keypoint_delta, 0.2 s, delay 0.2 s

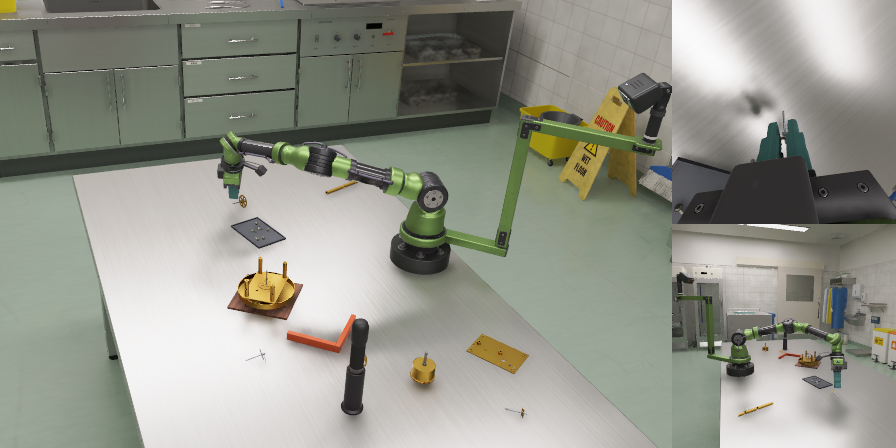R -248 1026 1956, -3 92 39, 0 -39 92, 11. Camera 1079, 3 50 87, 100 -7 0

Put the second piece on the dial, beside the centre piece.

R492506494511494514517496504
